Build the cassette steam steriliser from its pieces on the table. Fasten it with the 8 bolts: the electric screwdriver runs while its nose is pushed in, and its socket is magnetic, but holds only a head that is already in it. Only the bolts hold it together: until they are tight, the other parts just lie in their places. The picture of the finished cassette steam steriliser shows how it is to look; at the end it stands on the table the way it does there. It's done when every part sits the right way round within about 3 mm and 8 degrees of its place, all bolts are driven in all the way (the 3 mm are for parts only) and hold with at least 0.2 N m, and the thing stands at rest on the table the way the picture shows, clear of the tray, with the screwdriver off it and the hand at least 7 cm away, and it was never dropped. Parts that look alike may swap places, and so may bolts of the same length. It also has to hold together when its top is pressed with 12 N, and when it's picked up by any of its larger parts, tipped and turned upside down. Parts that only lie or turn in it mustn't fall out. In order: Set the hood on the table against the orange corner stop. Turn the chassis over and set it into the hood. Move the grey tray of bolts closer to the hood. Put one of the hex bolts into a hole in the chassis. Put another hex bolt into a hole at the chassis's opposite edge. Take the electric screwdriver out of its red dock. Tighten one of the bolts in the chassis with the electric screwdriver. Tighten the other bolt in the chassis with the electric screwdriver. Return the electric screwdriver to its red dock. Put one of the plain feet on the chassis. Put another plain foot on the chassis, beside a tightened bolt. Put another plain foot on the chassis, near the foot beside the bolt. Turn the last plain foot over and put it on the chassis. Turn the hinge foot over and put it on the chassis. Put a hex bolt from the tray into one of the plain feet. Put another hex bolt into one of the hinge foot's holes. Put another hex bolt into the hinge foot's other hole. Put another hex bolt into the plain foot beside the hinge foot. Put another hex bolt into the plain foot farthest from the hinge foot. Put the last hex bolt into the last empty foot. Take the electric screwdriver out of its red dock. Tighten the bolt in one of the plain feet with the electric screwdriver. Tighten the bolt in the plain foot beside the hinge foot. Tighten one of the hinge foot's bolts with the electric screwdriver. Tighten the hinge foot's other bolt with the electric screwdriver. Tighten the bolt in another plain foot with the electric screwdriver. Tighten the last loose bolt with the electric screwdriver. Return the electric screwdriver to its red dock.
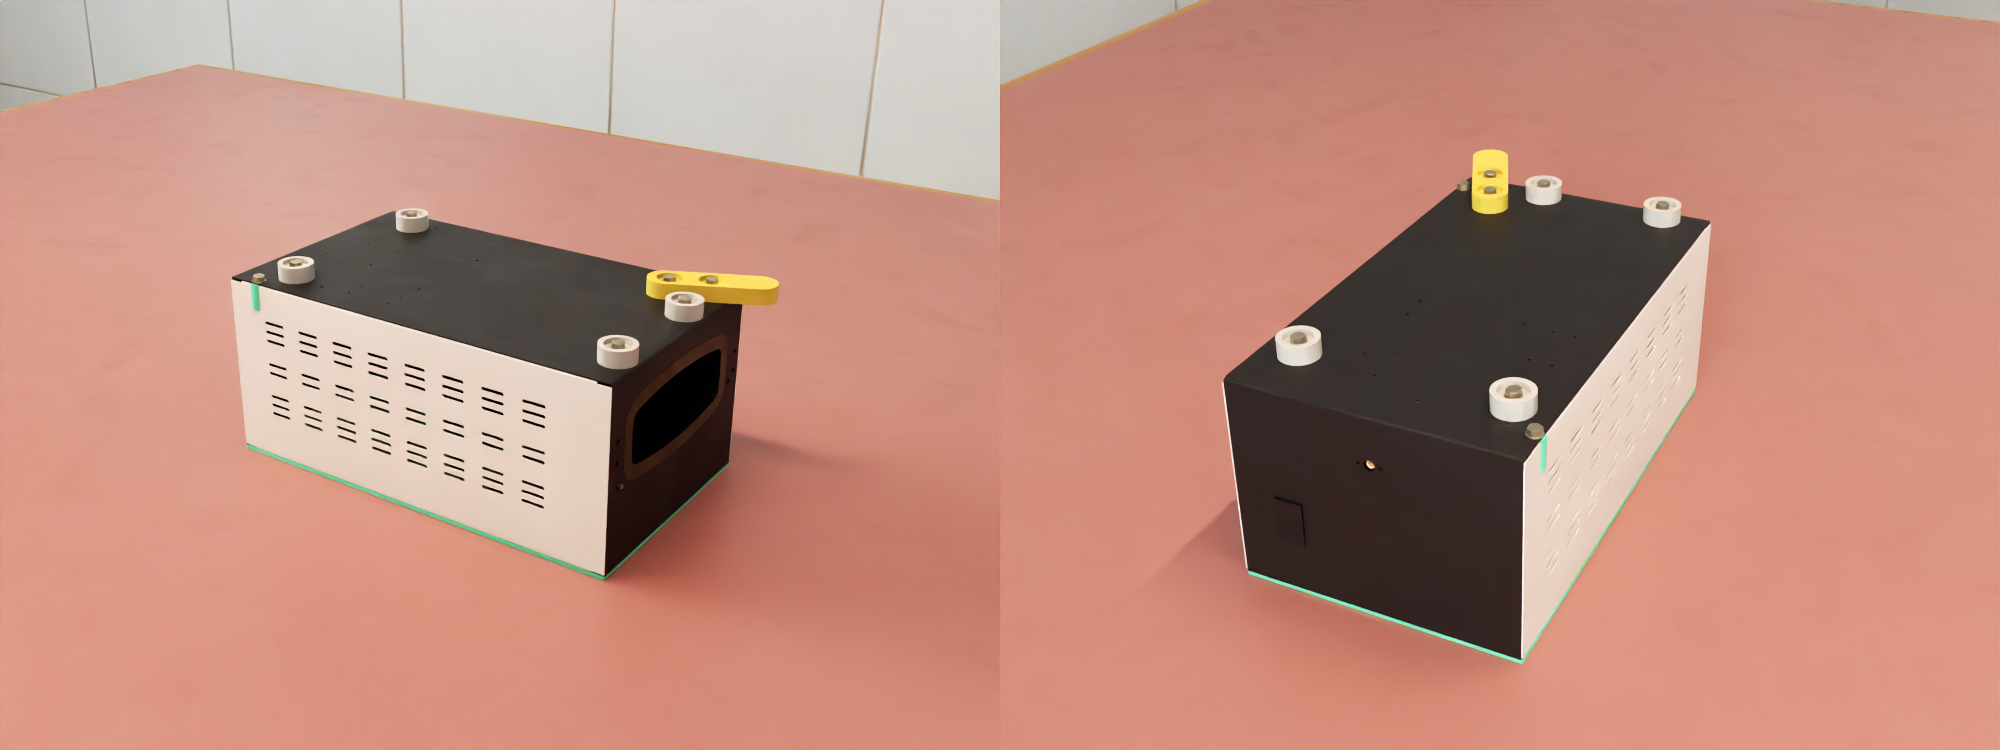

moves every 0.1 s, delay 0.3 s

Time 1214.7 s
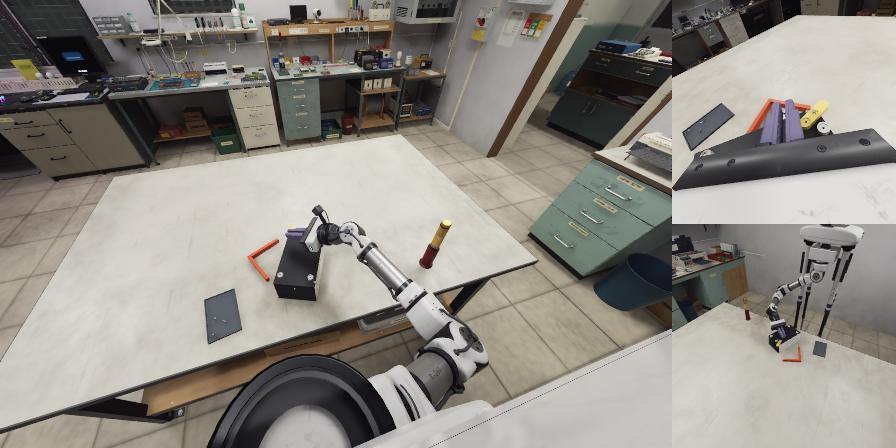C546 R458646372410533529531499595006e559629279 E483547

R505505513
R504505511
R502505507
R501504503
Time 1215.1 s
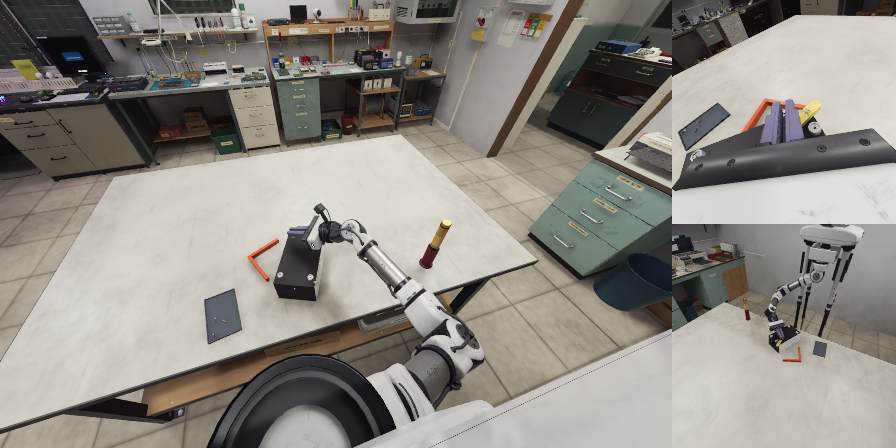C546 R459647376410533529531499595006e558630281 E483547

R501503501
hold
hold
hold
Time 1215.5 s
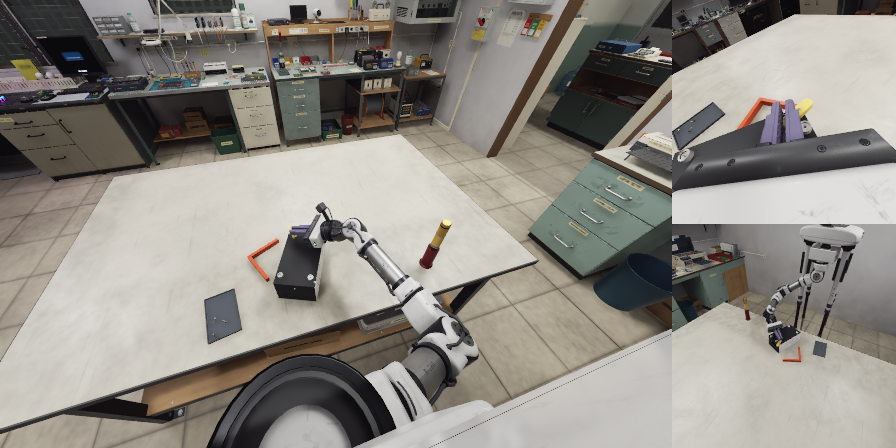C546 R460649378410533529531499595006e557630282 E483547

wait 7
R500501500
R499501500
R499501500
hold
R500501500
R501501499
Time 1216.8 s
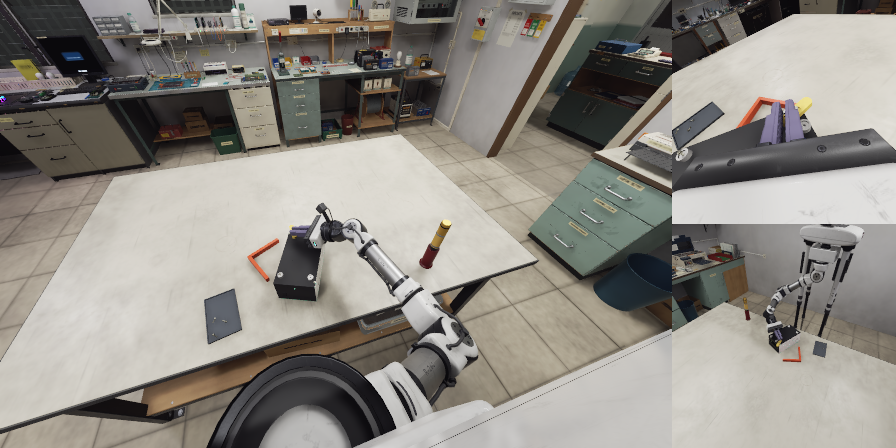C546 R460649378410533529531499595006e556630282 E483547

R501501500
hold
R500501501
R500501500
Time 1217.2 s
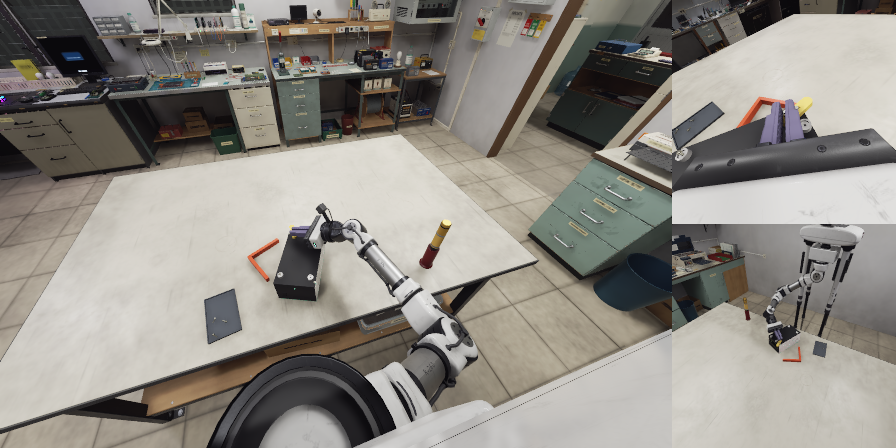C546 R460650378410533529531499595006e556631282 E483547

R500501500
R499501500
R499501500
hold
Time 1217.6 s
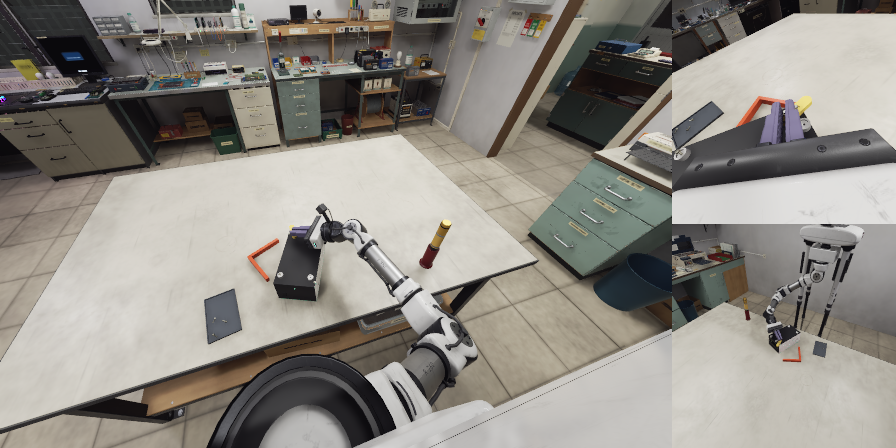C546 R460650378410533529531499595006e556631282 E483547

R500501500
hold
hold
hold
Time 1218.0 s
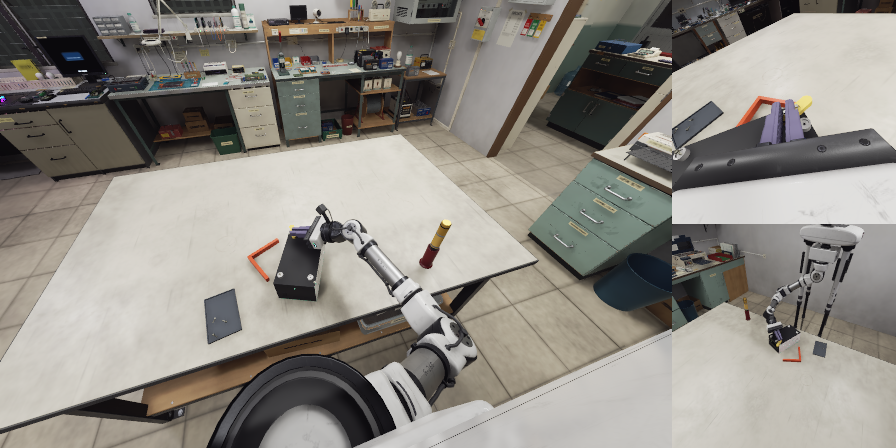C546 R460650378410533529531499595006e556631282 E483547

hold
hold
hold
hold
